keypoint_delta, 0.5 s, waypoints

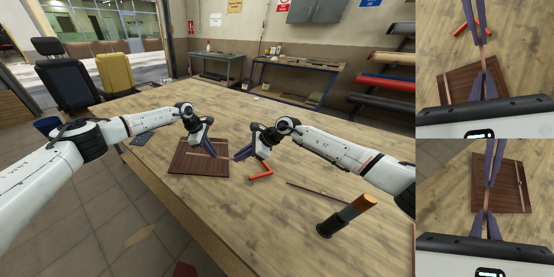R 134 466 442, -50 83 25, 24 -14 96, 11. L 29 468 469, 46 89 2, -24 14 -96, 7. Base. Camera 1336, 0 62 78, 100 0 0

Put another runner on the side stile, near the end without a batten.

R500500500495503481504497520 L500500500502498507498500493 B500500500
